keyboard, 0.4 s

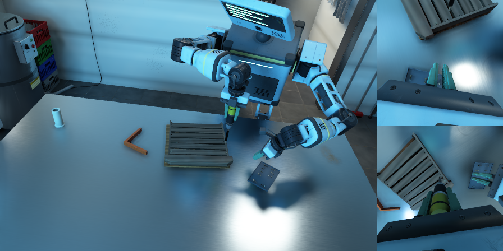R 237 714 970, 0 100 0, 93 0 -36, 32. L 368 864 886, -42 86 28, 57 1 82, 11. Base. Camera 937, 5 63 78, 100 -7 0

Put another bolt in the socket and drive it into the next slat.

R> x18 L> d22 f24 s49 k14 e1 l20
